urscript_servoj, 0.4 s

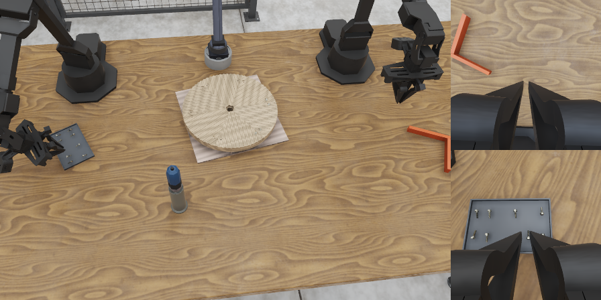R joints -19 17 107 19 80 33, 379 -509 810, -26 43 -87, 86 50 -1, 10. L joints 0 -7 103 0 78 0, 400 469 956, 10 0 -100, -1 -100 -1, 6. Camera 1031 -111 1744, -54 8 -84, 11 99 2
servoj([-0.3289, 0.3013, 1.8750, 0.3336, 1.3926, 0.5830]) # right
rq_move(217) # right
servoj([0.0070, -0.1218, 1.8054, -0.0055, 1.3628, -0.0024]) # left
rq_move(231) # left

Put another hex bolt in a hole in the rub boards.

servoj([-0.3656, 0.3551, 1.8399, 0.3529, 1.3957, 0.5726]) # right
